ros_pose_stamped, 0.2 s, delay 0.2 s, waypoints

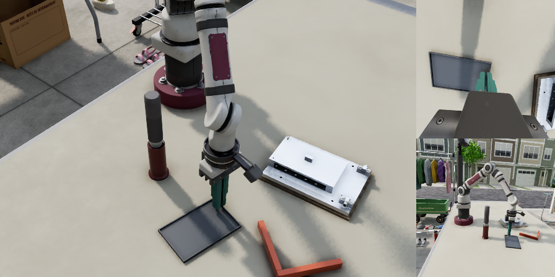R 337 -271 28, 0 0 -100, 16 99 0, 4. Camera 716 -785 821, -45 57 -69, 77 63 1
pose: {position: {x: 0.3371, y: -0.2708, z: 0.0280}, orientation: {x: -0.080, y: -0.997, z: -0.001, w: 0.001}}
gripper: {position: 0.0038}

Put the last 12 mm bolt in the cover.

pose: {position: {x: 0.3371, y: -0.2707, z: 0.0260}, orientation: {x: -0.076, y: -0.997, z: -0.002, w: 0.001}}
gripper: {position: 0.0069}
